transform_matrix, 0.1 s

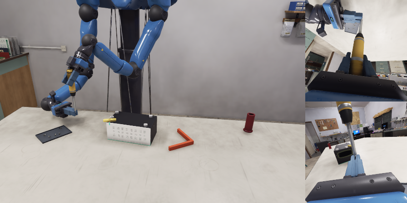R 520 -166 99, 44 90 4, 90 -44 -1, 2. L 540 -169 269, 51 -36 -78, 58 82 0, 34. Base. Camera 1505 341 609, -91 -10 -39, -11 99 1
right matrix: -0.010 0.898 0.439 0.520 -0.042 -0.439 0.898 -0.166 0.999 -0.009 0.042 0.099; gripper: 0.002
left matrix: -0.634 0.577 0.515 0.540 0.448 0.817 -0.363 -0.169 -0.630 0.001 -0.777 0.269; gripper: 0.034
base: 0.000 0.000 0.000

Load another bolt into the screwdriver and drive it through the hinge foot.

right matrix: -0.007 0.898 0.439 0.520 -0.019 -0.439 0.898 -0.166 1.000 -0.002 0.020 0.100; gripper: 0.005
left matrix: -0.634 0.578 0.513 0.539 0.450 0.816 -0.363 -0.171 -0.628 0.001 -0.778 0.266; gripper: 0.024
